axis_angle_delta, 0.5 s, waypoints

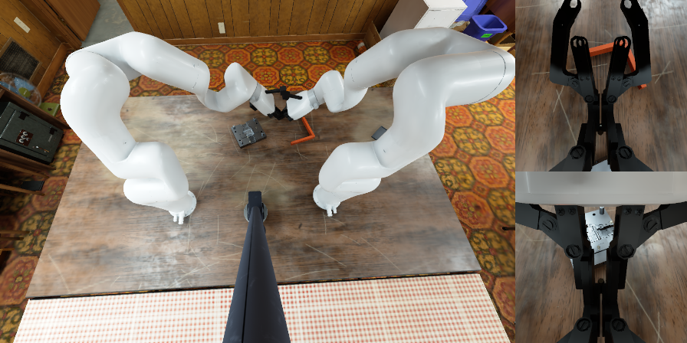R 437 -144 114, 0 77 -64, 100 -1 0, 2. L 437 -113 141, 0 -64 -77, -100 0 0, 11. Camera -104 -3 782, 36 -2 -93, -5 -100 0

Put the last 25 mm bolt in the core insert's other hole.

right gripper: 0.0
left position: 0.1 0.1 -0.4
